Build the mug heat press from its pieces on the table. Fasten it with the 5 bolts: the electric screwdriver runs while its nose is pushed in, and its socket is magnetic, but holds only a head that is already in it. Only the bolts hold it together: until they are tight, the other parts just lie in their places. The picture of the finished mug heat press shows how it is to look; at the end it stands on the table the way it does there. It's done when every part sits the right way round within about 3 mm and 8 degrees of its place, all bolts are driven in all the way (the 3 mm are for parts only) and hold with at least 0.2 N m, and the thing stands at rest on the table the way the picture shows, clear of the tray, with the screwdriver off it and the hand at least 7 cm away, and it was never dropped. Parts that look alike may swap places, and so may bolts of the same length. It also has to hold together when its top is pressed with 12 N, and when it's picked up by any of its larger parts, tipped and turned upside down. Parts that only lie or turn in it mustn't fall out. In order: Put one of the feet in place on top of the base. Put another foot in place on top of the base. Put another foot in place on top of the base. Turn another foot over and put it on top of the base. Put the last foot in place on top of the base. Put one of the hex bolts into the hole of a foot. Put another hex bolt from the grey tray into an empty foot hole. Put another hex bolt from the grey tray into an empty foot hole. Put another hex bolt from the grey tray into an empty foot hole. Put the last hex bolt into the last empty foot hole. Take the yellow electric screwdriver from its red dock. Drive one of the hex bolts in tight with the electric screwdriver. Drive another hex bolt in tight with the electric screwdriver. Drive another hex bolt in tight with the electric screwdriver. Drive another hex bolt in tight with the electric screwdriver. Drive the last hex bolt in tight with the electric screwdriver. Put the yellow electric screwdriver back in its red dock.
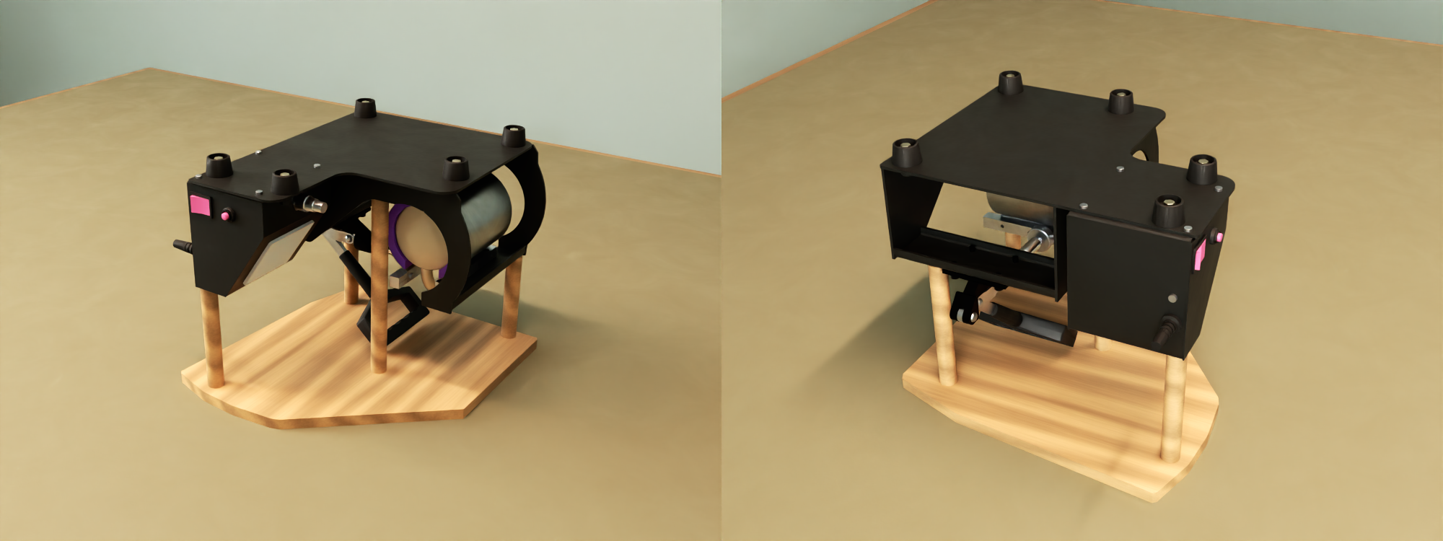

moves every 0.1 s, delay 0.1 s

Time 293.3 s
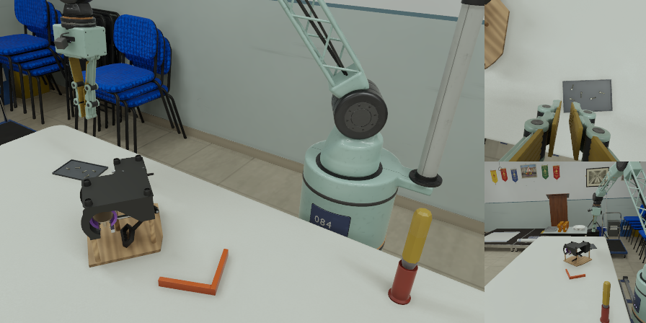C530 R380622536496599490414501550015e482477531

R484540525499505502503
R485535522499504502497
R488530517500502502500
R491523513
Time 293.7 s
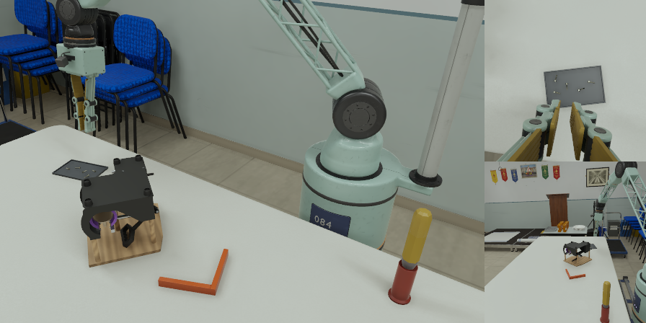C530 R374638546495599488417503556018e472486538

R494514508
R498506503
hold
hold
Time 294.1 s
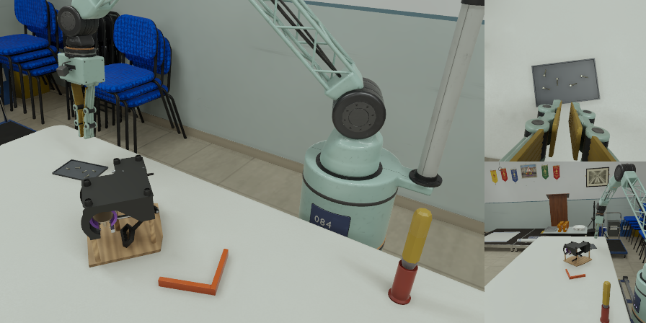C530 R372643549494599488417502556014e470488539

hold
hold
hold
hold
hold
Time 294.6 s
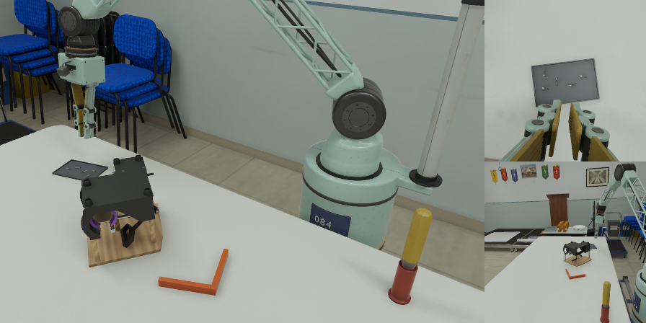C530 R372643549493599489417501556014e471488539

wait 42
R499504497501500500500
R498510491503500499500
R498515487508498495500
R498515487516497491500
R497514487521496489500
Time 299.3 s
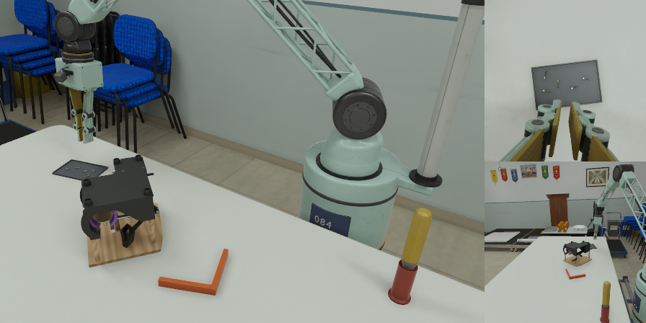C530 R371648545498600496416501554014e465492532

R497514487525495487500
R497513489526494487500
R497513489527494487500
R498512490527495487500
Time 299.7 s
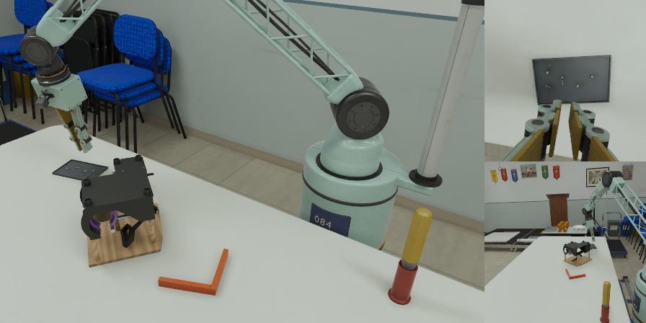C530 R370653540514595528412499548014e453505514

R497513488526495487500
R497512489525495488500
R497511490523495489500
R498511490519496491500
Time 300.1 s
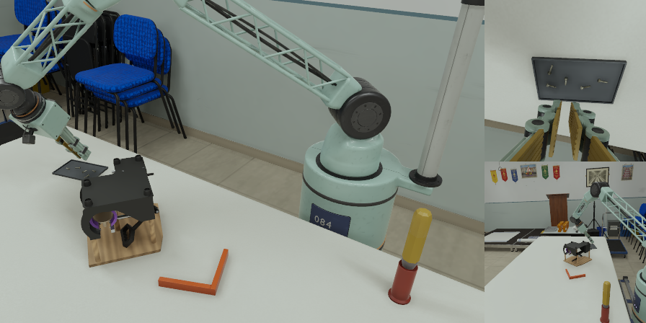C530 R369658536526577559409499541014e441524497

R498511490514497494500
R499508493508498497500
R499504496
hold
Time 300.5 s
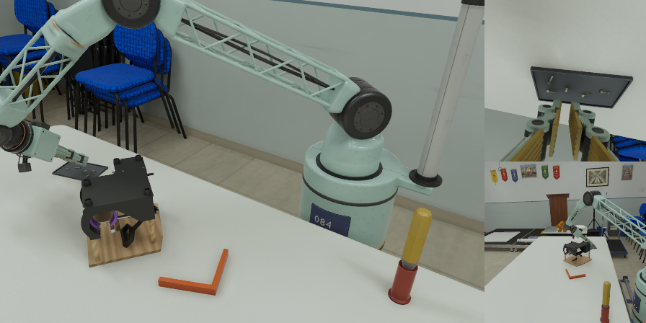C530 R368662532529564571408500538014e436534489

hold
hold
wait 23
R501503500
R501508500
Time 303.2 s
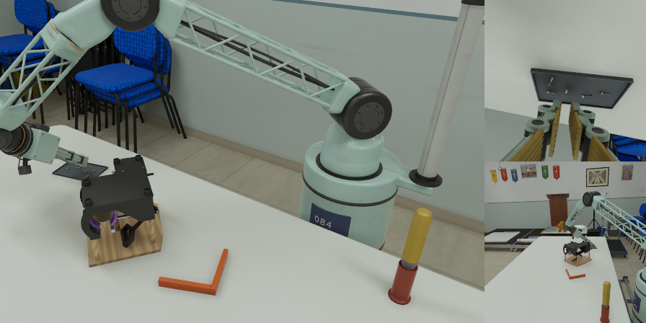C530 R368662532529564571407500538014e436534489

R501512500
R500514500
R500512500
R500508500
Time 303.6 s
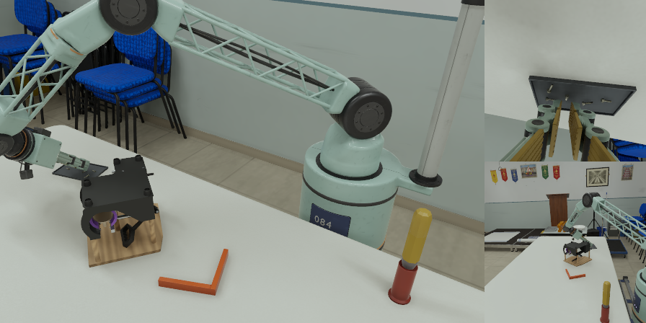C530 R369667532529564571407500538014e435538489

R500503500500501500500
R500501500
R500501500500500500500
R500501500
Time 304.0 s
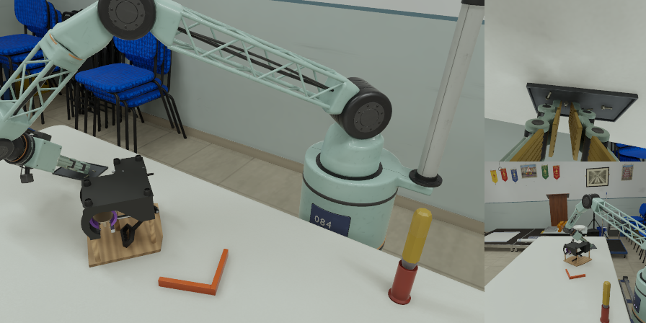C530 R369668532530564571408500539014e434539489

hold
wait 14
R500501500500500500493
R500501500500500500493
R500501500500500500493
